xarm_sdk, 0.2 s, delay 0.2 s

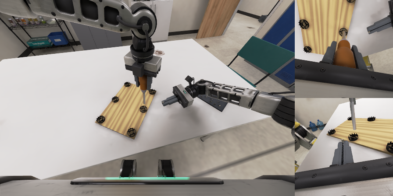R 395 -87 61, -34 92 -18, 94 34 0, 2. L 400 15 179, -1 1 -100, -40 -92 0, 37. Base. Head 0 52. Camera 115 0 460, 62 0 -79, 0 -100 0
right.set_servo_cartesian([395.1, -86.5, 61.0, -179.0, -79.4, 109.0])
right.set_gripper_position(12)
left.set_servo_cartesian([400.3, 14.8, 179.5, -179.9, 0.7, -23.4])
left.set_gripper_position(283)
base.move(0.0, 0.0, 0.0)
head.move(-0.1, 52.0)

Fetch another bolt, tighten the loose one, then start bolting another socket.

right.set_servo_cartesian([395.0, -86.4, 61.0, -179.0, -79.4, 109.0])
right.set_gripper_position(0)
left.set_servo_cartesian([396.7, -20.4, 203.4, -179.9, 0.7, -22.9])
left.set_gripper_position(207)
head.move(0.0, 51.9)
